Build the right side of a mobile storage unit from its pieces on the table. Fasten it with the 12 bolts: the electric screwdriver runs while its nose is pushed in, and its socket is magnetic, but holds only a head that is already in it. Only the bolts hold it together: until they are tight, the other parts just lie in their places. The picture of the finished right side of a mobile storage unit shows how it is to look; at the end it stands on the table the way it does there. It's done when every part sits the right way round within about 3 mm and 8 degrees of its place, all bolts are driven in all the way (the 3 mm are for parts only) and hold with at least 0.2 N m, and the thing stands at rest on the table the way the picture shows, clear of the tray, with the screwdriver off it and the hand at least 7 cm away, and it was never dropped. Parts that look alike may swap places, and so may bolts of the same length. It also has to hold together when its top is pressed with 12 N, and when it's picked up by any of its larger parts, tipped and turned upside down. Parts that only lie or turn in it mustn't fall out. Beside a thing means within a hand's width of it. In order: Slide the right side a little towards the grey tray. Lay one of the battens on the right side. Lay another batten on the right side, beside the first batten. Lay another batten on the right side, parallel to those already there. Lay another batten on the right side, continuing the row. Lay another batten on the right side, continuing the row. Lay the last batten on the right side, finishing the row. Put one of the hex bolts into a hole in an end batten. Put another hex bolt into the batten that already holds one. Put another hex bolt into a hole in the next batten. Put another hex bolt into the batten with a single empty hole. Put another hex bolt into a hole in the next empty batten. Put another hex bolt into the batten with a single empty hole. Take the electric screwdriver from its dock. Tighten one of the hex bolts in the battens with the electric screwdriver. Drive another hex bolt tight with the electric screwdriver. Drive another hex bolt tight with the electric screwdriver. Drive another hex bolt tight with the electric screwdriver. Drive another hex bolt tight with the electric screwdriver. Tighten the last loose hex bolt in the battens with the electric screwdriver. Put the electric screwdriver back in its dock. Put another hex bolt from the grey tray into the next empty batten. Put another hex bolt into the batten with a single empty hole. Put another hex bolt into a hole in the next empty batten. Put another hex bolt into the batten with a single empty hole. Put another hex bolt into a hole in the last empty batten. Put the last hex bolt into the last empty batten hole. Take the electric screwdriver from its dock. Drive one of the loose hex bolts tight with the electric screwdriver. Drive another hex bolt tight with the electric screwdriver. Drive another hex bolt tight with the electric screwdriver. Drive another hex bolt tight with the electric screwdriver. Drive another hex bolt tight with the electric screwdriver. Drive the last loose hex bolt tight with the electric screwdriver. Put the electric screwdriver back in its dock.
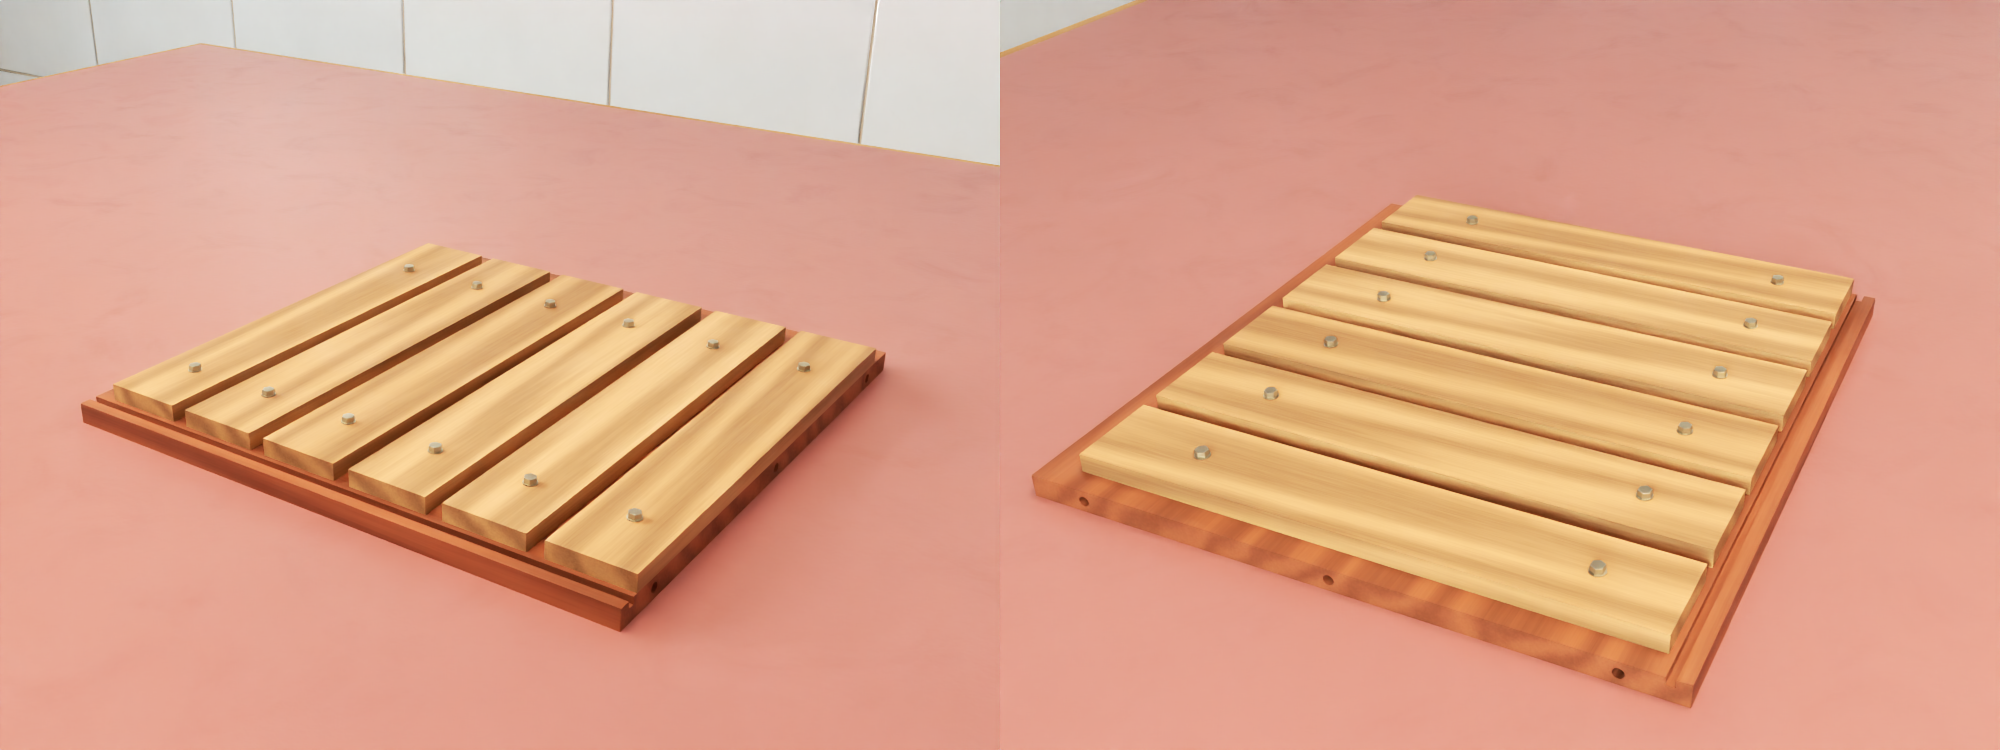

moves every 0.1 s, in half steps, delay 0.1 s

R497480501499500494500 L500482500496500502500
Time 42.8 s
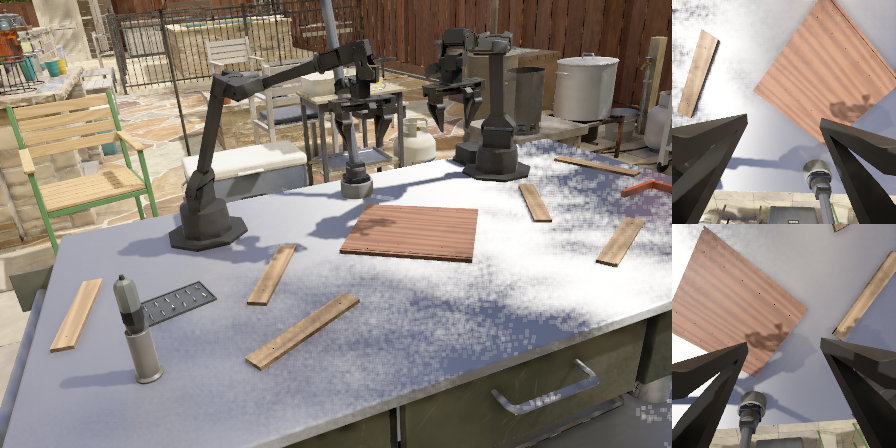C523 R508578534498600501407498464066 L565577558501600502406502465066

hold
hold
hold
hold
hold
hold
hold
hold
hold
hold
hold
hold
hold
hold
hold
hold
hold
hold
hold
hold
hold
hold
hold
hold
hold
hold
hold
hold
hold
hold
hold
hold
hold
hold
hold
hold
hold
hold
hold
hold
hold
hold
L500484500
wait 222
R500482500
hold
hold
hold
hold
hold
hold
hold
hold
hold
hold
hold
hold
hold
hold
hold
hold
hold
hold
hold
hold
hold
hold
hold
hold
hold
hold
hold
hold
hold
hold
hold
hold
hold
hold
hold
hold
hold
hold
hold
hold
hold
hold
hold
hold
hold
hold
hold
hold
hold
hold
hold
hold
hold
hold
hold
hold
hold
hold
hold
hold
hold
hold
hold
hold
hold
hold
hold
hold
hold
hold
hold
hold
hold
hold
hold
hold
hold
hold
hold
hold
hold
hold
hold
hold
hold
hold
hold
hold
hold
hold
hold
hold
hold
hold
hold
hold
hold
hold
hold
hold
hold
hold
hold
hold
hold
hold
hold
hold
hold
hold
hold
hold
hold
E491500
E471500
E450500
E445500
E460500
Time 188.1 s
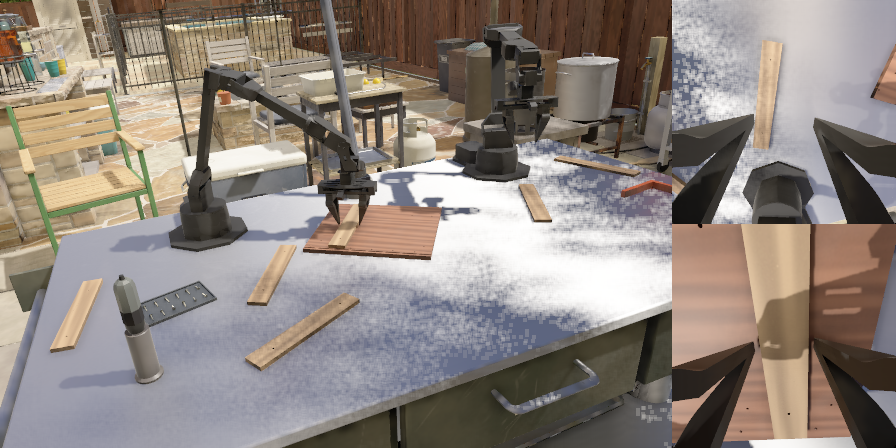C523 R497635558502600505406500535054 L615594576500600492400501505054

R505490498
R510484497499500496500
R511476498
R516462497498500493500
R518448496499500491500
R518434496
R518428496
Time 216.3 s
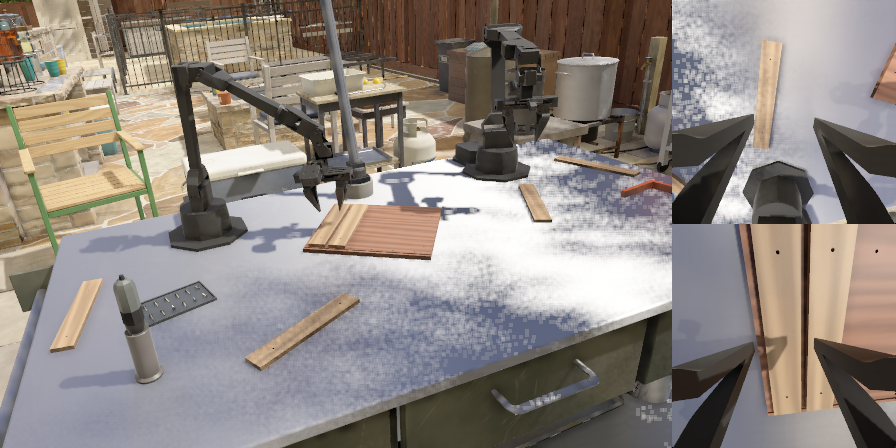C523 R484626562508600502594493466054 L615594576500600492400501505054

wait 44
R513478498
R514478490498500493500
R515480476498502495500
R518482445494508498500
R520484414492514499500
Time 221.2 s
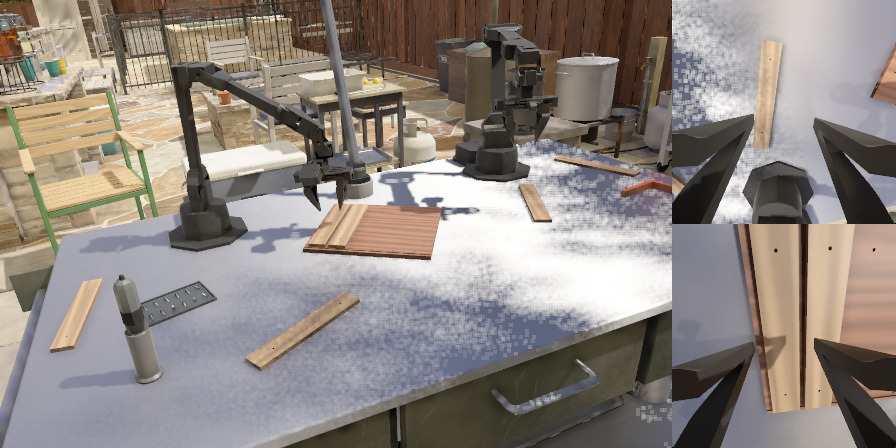C523 R485626561509600502594492466054 L615594576500600492400501505054

R518486383489518502500
R515484363486520503500
R515482352483520505500
R512480347483520507500
R508480346483520507500
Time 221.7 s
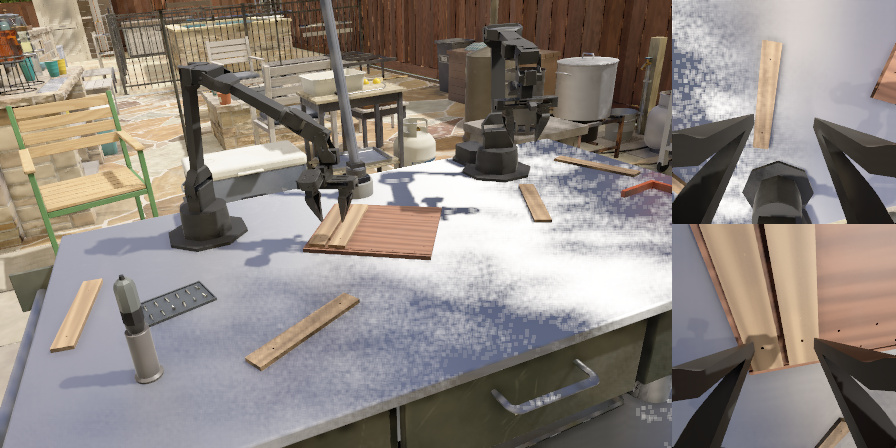C523 R486625541504600494589494456054 L615594576500600492400501505054

R505478344483520507500
R498478344483520507500
R494480345484518509500
R489482347484518509500
R484484348483516511500
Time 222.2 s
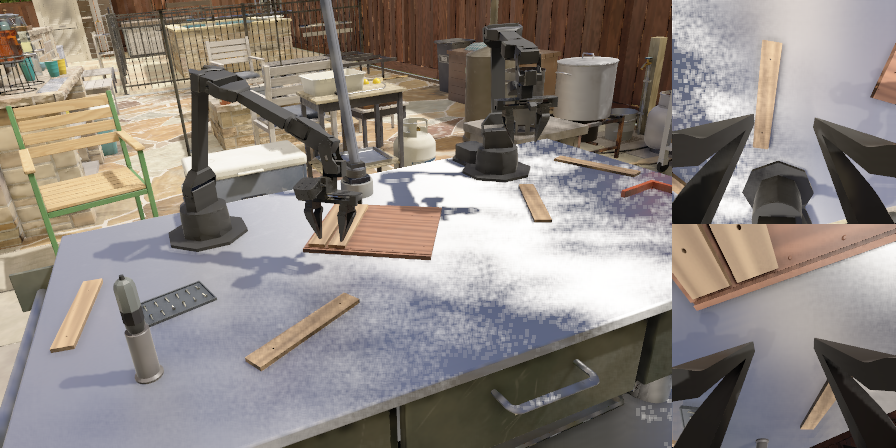C523 R485624509494598484582496443054 L615594576500600492400501505054

R480488348483516511500
R478492348483516511500
R476496347483514511500
R474498346481514512500
R472498348481514512500
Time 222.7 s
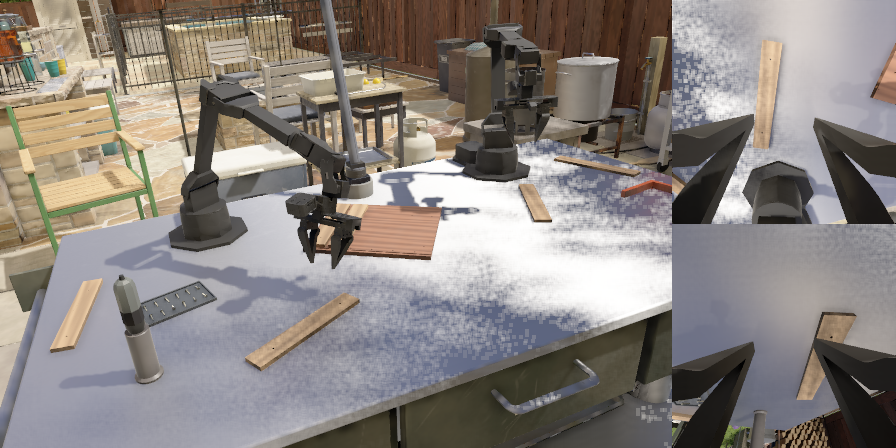C523 R481625484484596477576498436054 L615594576500600492400501505054

R473496350481514512500
R474494359481512512500
R474492372481510510500
R481490400485508507500
R488486428488504504500
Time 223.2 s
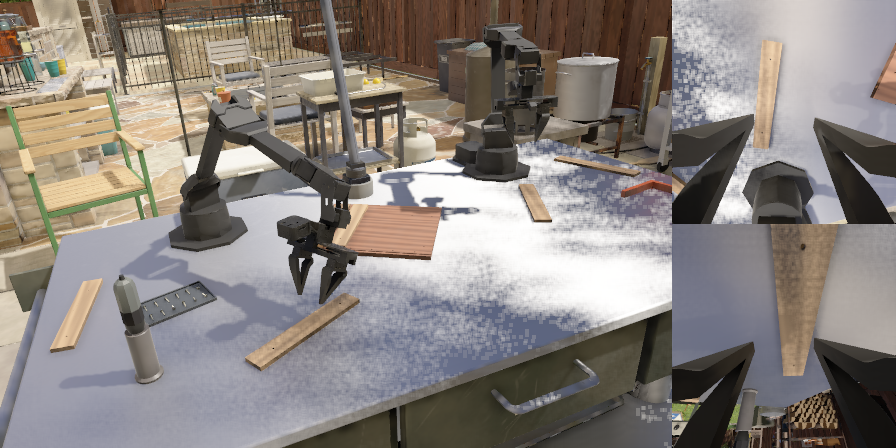C523 R474629455471591469570499429054 L615594576500600492400501505054

R497482456491502501500
hold
hold
hold
hold
hold
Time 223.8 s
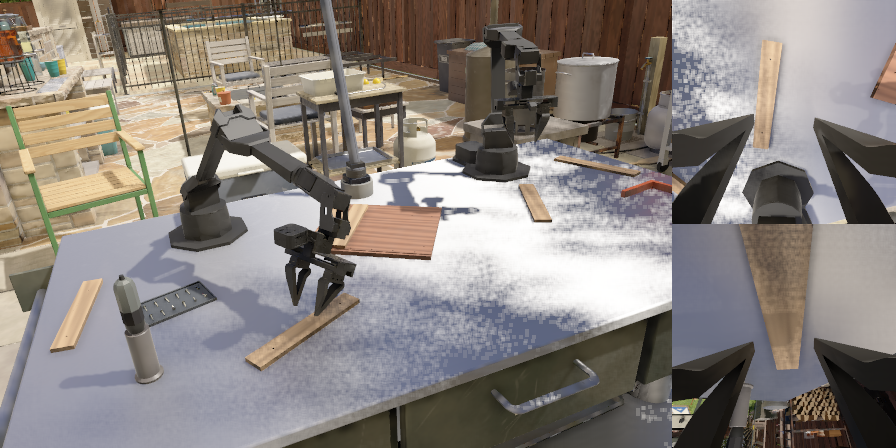C523 R472630450468589468569498428054 L615594576500600492400501505054

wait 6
R501484492
R498494493496500499500
R498506493
R498520495
R498526495
R499526496
R499518496
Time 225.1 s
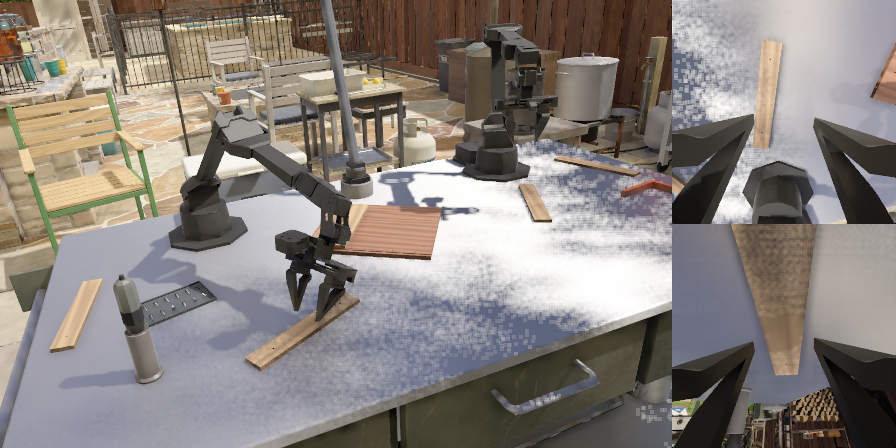C523 R473633449468589467569498428054 L615594576500600492400501505054

R499508496
R499498496
R499492496
hold
hold
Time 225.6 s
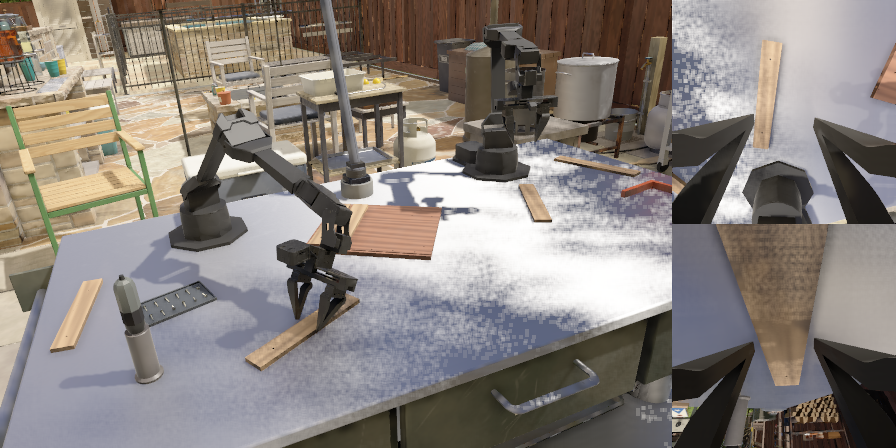C523 R473637449468589467569498428054 L615594576500600492400501505054

hold
hold
hold
hold
hold
hold
hold
hold
hold
R501488496497502497500
R501490496
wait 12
R499488496498502499460
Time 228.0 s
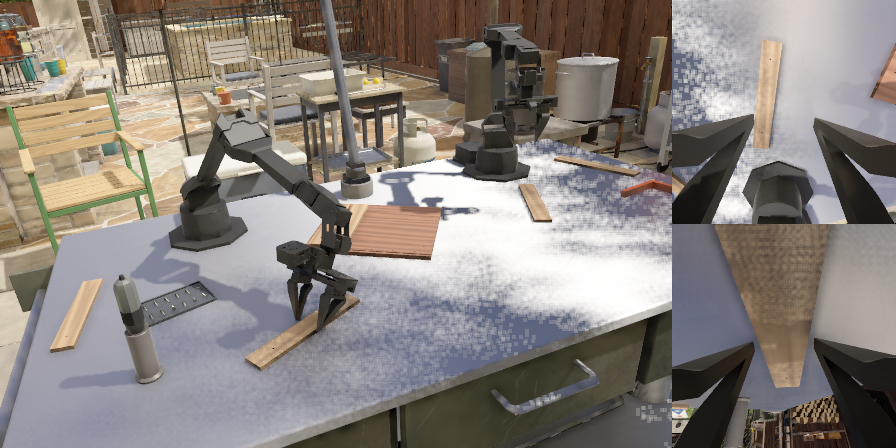C523 R473638450468589467569498428054 L615594576500600492400501505054

R499488496498502499460
R499488496497502497460
R502486494497502497460
R502486494497502497490
R502486494497502497490
R502486494497502497490
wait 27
R502482494
R502476494
R504462495495502496500
R508434496493506491500
R515406505491512484500
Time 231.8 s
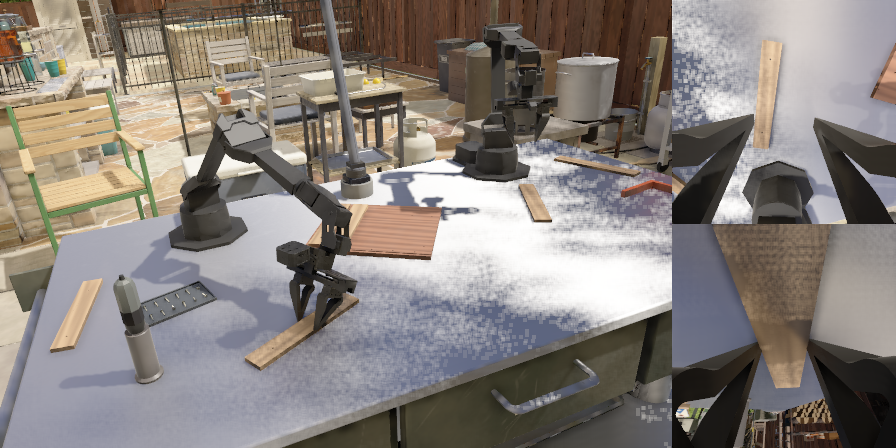C523 R472638450468589468569499427041 L615594576500600492400501505054

R528384523489526473500
R541374545486540463500
R556380569487554453500
R564388589491562448500
R567396598496568446500
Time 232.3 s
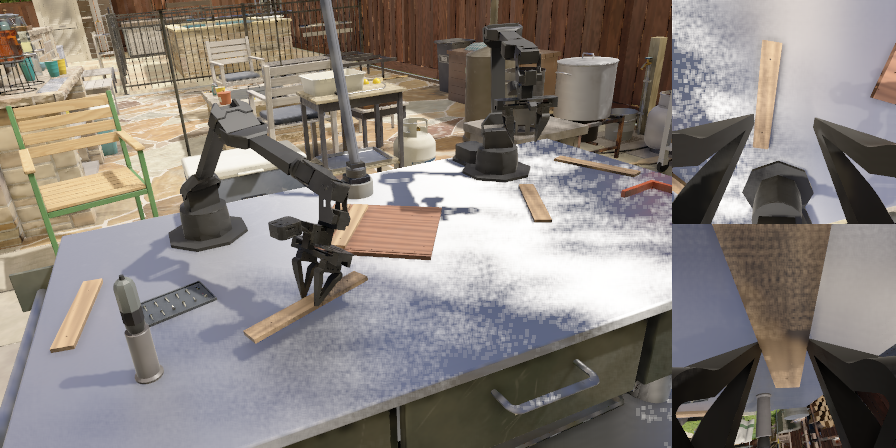C523 R476626456474592471551488415041 L615594576500600492400501505054

R563400603501574445500
R560406606504576446500
R558410612508578448500
R558418616513578452500
R559426621520578456500
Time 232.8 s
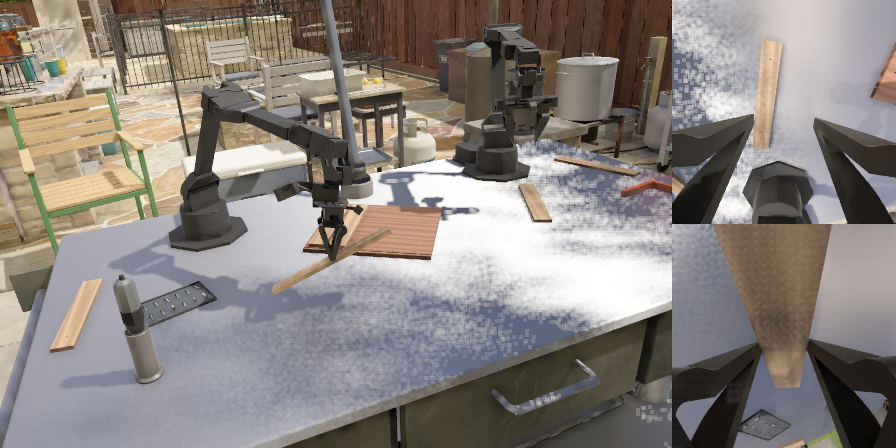C523 R487614476494598482495482402041 L615594576500600492400501505054

R559436621525578460500
R557444625531578467500
R557456626535578472500
R553466631539576480500
R548478634543576488500
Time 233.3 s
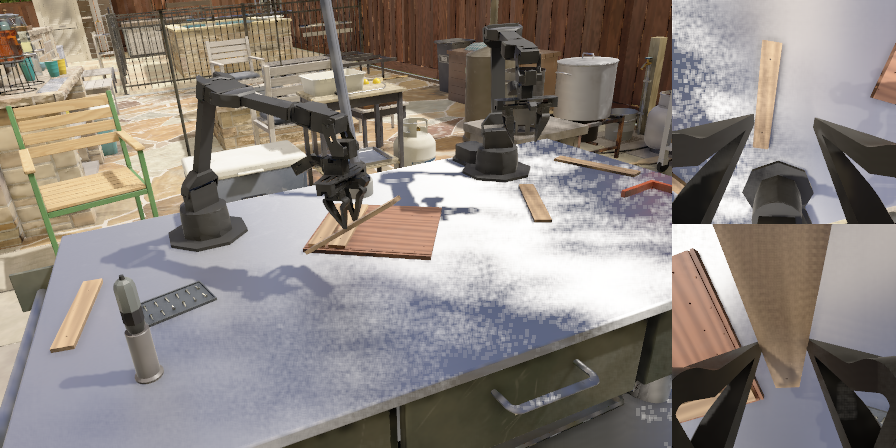C523 R498607499510599499440506420041 L615594576500600492400501505054

R543488634546574495500
R538504632547574504500
R532516630549574511500
R531524628550572520500
R530530625550570526500
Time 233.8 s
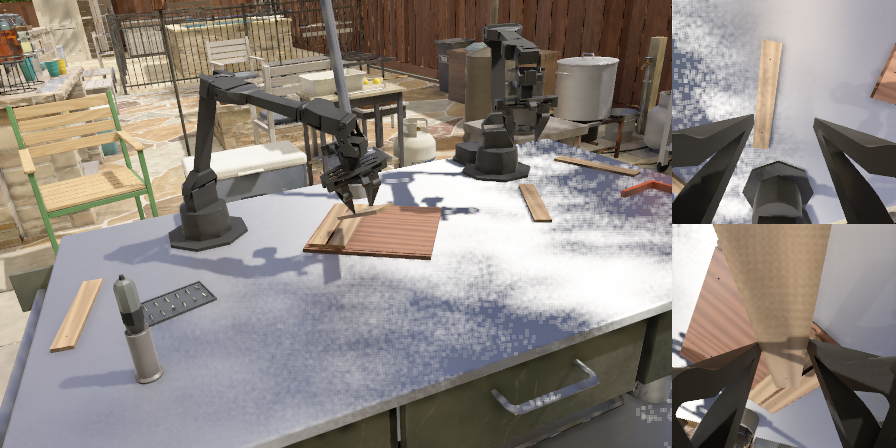C523 R506610524515596524408523468041 L615594576500600492400501505054

R528536623550568533500
R524538617547564536500
R519542602540556536500
R513544581532544530500
R508544554522530521500
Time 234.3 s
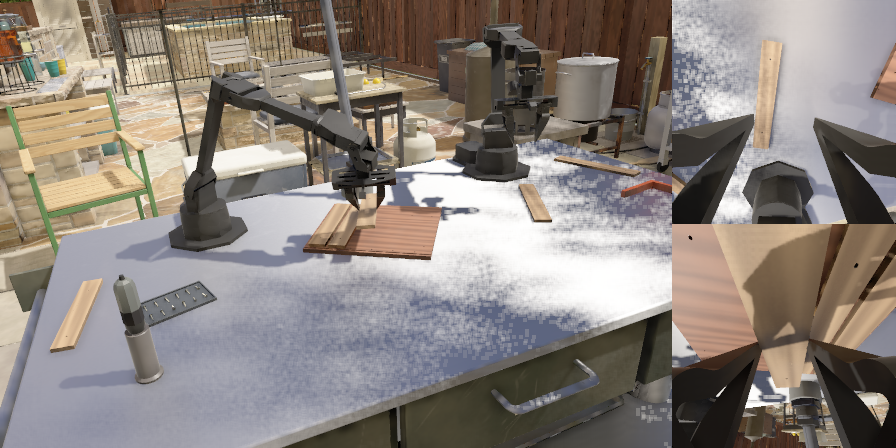C523 R510618545512588545401505516041 L615594576500600492400501505054

R506538532513518511500
R505526515
R504514508
hold
hold
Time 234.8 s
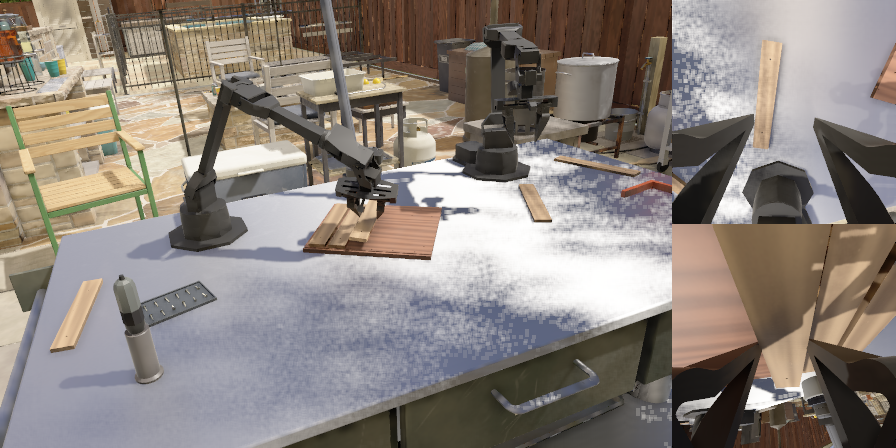C523 R511627554509584554406489532041 L615594576500600492400501505054

hold
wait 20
R505492504
hold
hold
hold
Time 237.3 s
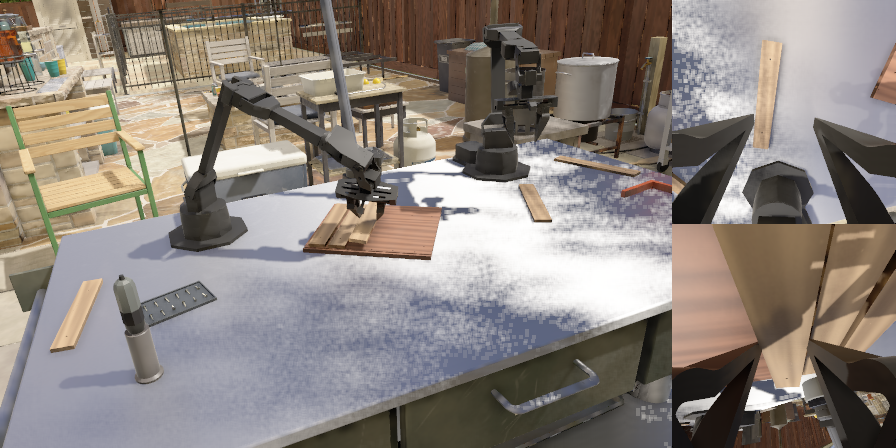C523 R511628554509584554406489533041 L615594576500600492400501505054

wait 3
R505492504
R505498504
R505506504499500496500
R503510503
R503510503
R502506505
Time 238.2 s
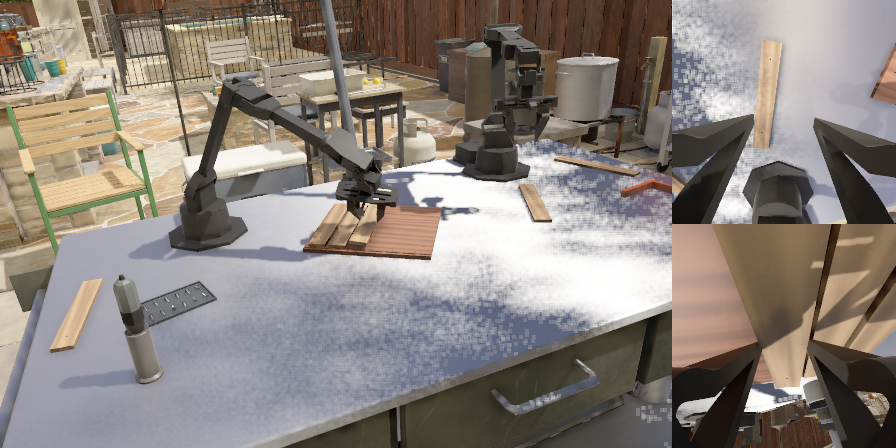C523 R511630554510584554406489533041 L615594576500600492400501505054

R502502505
hold
hold
hold
hold
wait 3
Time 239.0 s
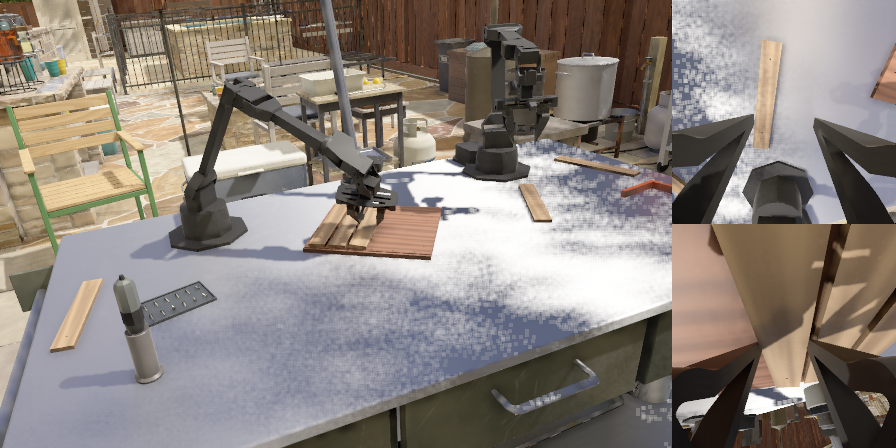C523 R511632554510584554406489533041 L615594576500600492400501505054

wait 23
R506492502499500497514
R506490502499500497513
hold
hold
R506486502
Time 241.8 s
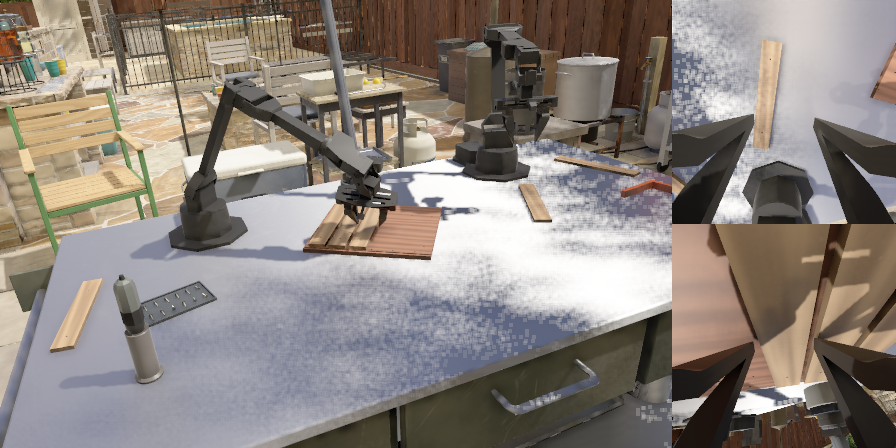C523 R511632554510584554406489533054 L615594576500600492400501505054

R508478503499500496500
R510468501498500493500
R513452500
R515438499497500490500
R516422497
R516418497
R513428498
R511440498
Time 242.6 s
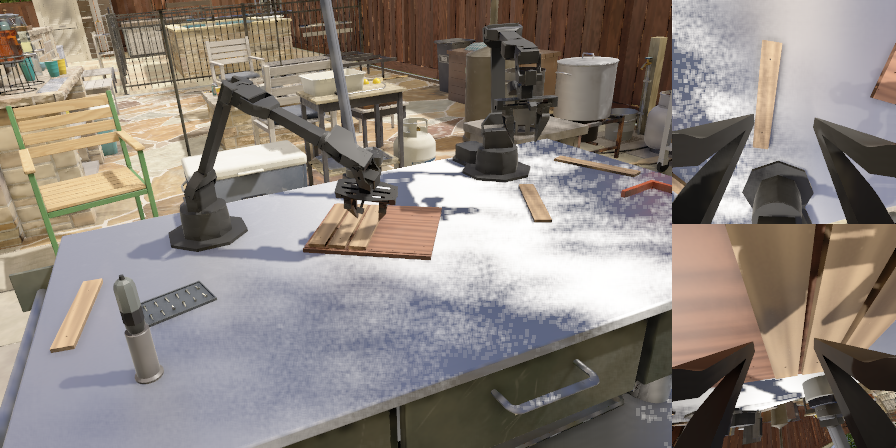C523 R511627554510583554406489533054 L615594576500600492400501505054

hold
hold
hold
hold
hold
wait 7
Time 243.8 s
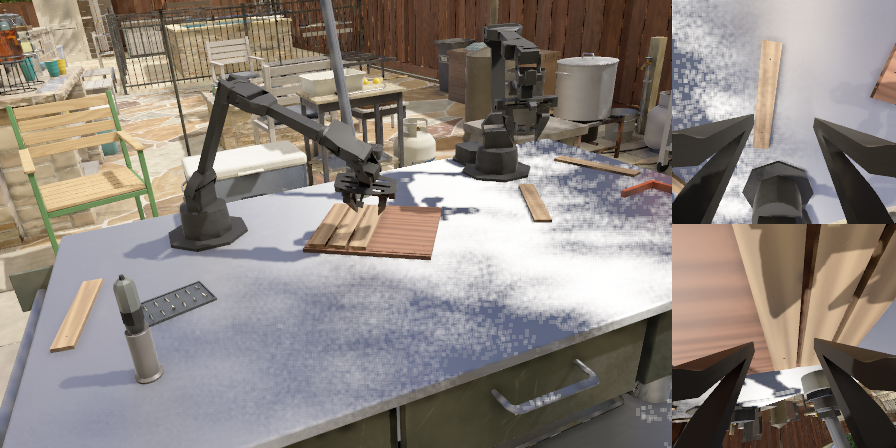C523 R511624554510584554406489533054 L615594576500600492400501505054

hold
hold
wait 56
L506492496
L517496493498498499500
L546502489501492496500
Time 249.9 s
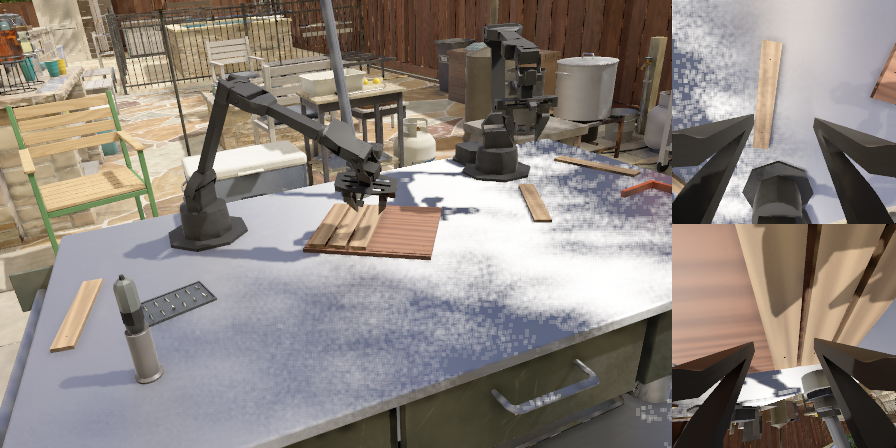C523 R511624554510584554406490533054 L615594576500600492400501505054

L577510485507486492500
L610514488510480491500
L630514493512476490500
L640514506512474491500
L643516517513472492500
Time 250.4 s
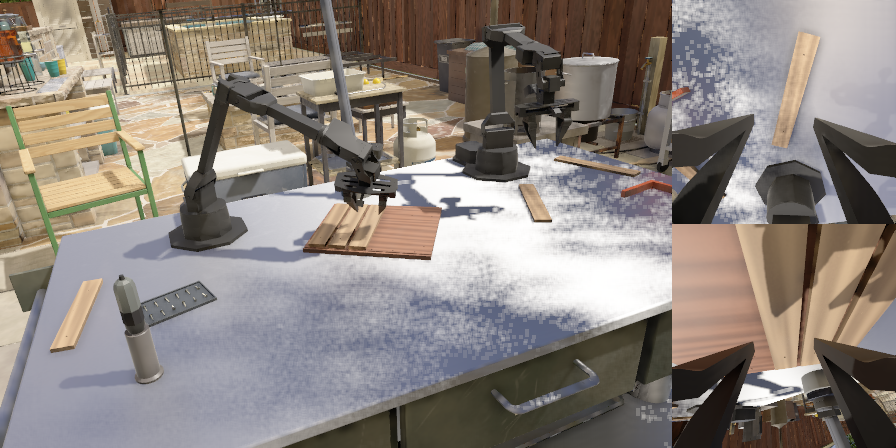C523 R511624554510584554406490533054 L632599576506600501400506495054

L640518529513470494500
L637518538514470497500
L633518550513470498500
L630518557513470498500
L625518566513468498500
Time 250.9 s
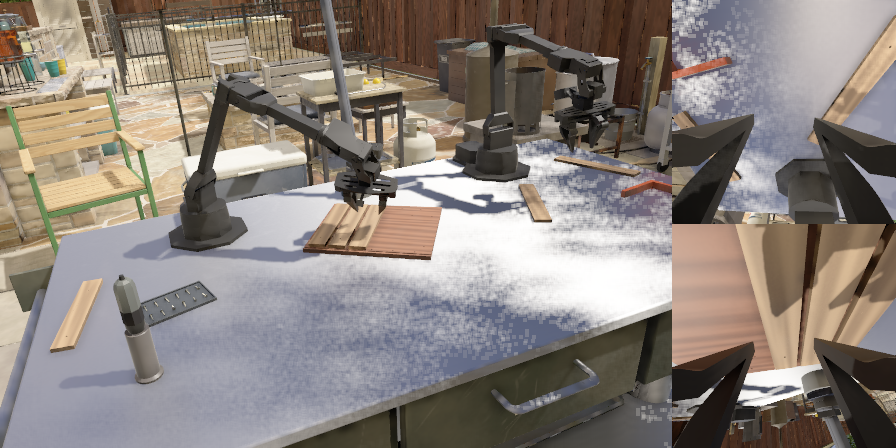C523 R511624554510584554406490533054 L658605584506599514403509477054

L619516572515468501500
L611518580514470503500
L605522586515470505500
L599526593515472505500
L593532597514472507500
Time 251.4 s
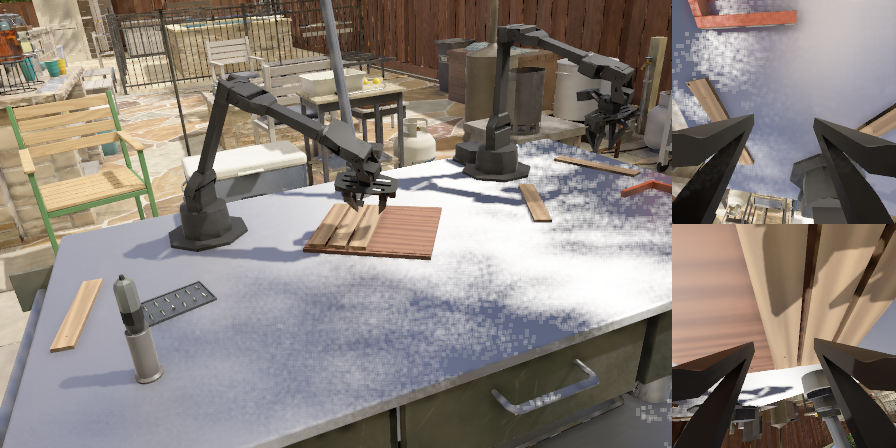C523 R511624554510584554406490533054 L679611600499596526410510458054

L586534603516474510500
L578536609515476512500
L570540614516478514500
L560544617515480516500
L552546610515482518500
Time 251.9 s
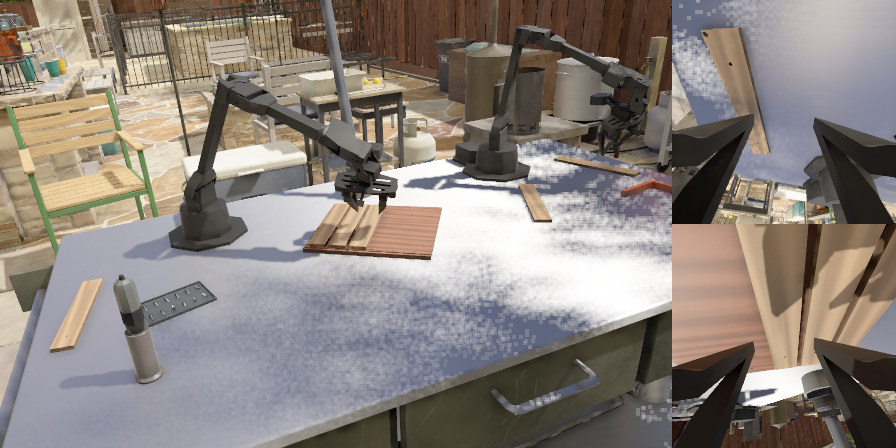C523 R511624554510584554406490533054 L693620621484592536417507444054

L545544599511486517500
L534532576508490513500
L526520552506494508500
L520506528
hold
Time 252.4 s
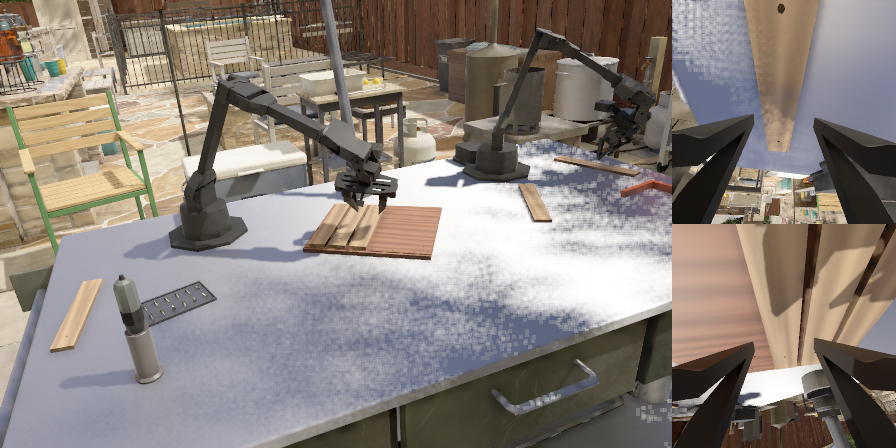C523 R511623554510584554406490533054 L698629638470586541422502438054

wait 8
L510492501
L506500502499498497500
L504510501501498498500
L504522501
L506530502
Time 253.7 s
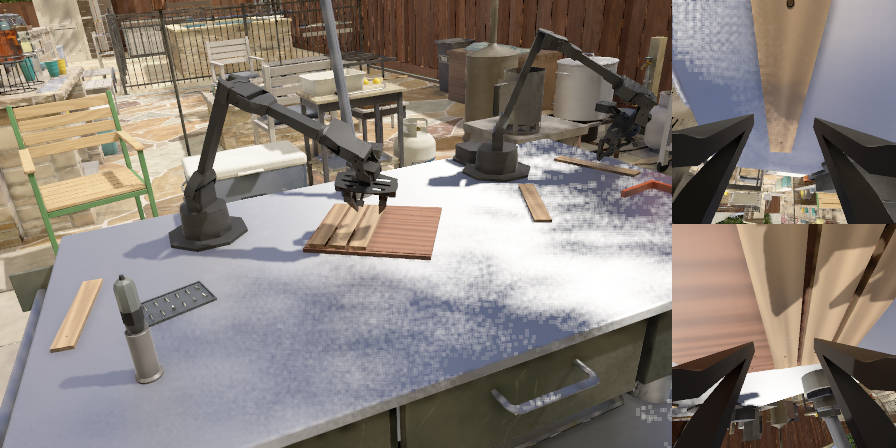C523 R511623554510584554406490533054 L699630638469586541422502438054

L504534501
L504530501
L504520501
L504510501
hold
